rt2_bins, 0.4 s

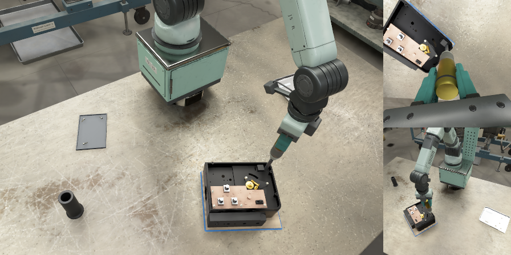R 486 -16 244, -2 8 -100, -34 94 8, 33. Camera 662 -489 829, -46 40 -80, 57 82 8

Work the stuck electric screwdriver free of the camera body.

0 128 125 128 133 127 127 253
